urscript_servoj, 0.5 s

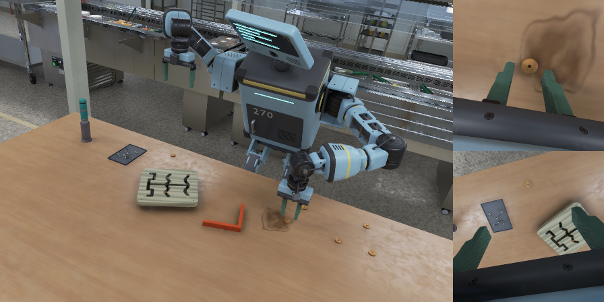R joints 33 122 25 121 -49 94 -141, 344 -354 347, 0 0 -100, 0 100 0, 110. L joints 114 46 -95 105 83 -82 60, 503 222 36, 0 0 -100, 0 -100 0, 38. Torso joints 356. Base. Camera 1534 362 838, -81 -32 -50, -42 90 11
servoj([0.5740, 2.1270, 0.4361, 2.1086, -0.8547, 1.6390, -2.4629]) # right
rq_move(0) # right
servoj([1.9845, 0.7961, -1.6609, 1.8258, 1.4416, -1.4232, 1.0443]) # left
rq_move(167) # left
set_torso([0.356])
set_base([0.000, 0.000, 0.0000])

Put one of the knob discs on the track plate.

servoj([1.9434, 0.7791, -1.6731, 1.8089, 1.4027, -1.3910, 1.0517]) # left
